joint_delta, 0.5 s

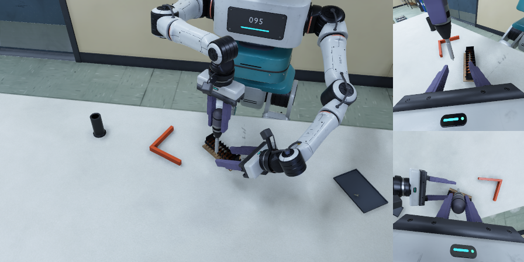R joints 103 6 -87 61 -81 100 -106, 535 -18 206, 1 0 -100, -31 -95 0, 35. L joints 71 17 -71 41 -55 88 -96, 534 18 72, -34 -77 -54, -91 40 -1, 64. Torso joints 277. Base. Camera 1307 172 961, -67 -23 -70, -32 95 0

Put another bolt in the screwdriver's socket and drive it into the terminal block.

R489507506615511483608490 L462523480603477490497500
